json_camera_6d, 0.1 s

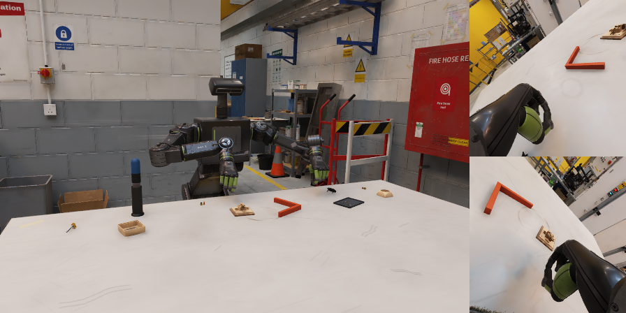R -18 156 1460, -10 99 4, 25 7 -97, 0, tips 18 41 105, 19 53 107, 7 44 66, -10 41 60, -21 40 54. L 356 130 1543, -10 99 5, -11 -6 99, 0, tips 18 -43 106, 19 -52 107, 6 -45 62, -10 -43 56, -22 -42 51. Base. Camera 468, 1 -98 -19
{"right": {"position": [-0.018, 0.156, 1.460], "rotation": [0.963, 0.084, 0.255, 0.250, 0.067, -0.966], "gripper": 0.000, "thumb": [0.018, 0.041, 0.105], "index": [0.019, 0.053, 0.107], "middle": [0.007, 0.044, 0.066], "ring": [-0.010, 0.041, 0.060], "little": [-0.021, 0.040, 0.054]}, "left": {"position": [0.356, 0.130, 1.543], "rotation": [-0.990, -0.090, -0.111, -0.105, -0.064, 0.992], "gripper": 0.000, "thumb": [0.018, -0.043, 0.106], "index": [0.019, -0.052, 0.107], "middle": [0.006, -0.045, 0.062], "ring": [-0.010, -0.043, 0.056], "little": [-0.022, -0.042, 0.051]}, "base": [0.000, 0.000, 0.000]}

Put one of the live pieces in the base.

{"right": {"position": [-0.025, 0.157, 1.457], "rotation": [0.963, 0.080, 0.256, 0.250, 0.076, -0.965], "gripper": 0.000, "thumb": [0.018, 0.040, 0.105], "index": [0.019, 0.053, 0.106], "middle": [0.007, 0.044, 0.068], "ring": [-0.010, 0.041, 0.061], "little": [-0.021, 0.040, 0.054]}, "left": {"position": [0.356, 0.130, 1.543], "rotation": [-0.990, -0.089, -0.111, -0.105, -0.064, 0.992], "gripper": 0.000, "thumb": [0.022, -0.065, 0.088], "index": [0.024, -0.031, 0.090], "middle": [0.006, -0.045, 0.062], "ring": [-0.010, -0.043, 0.056], "little": [-0.021, -0.041, 0.051]}, "base": [0.000, 0.000, 0.000]}
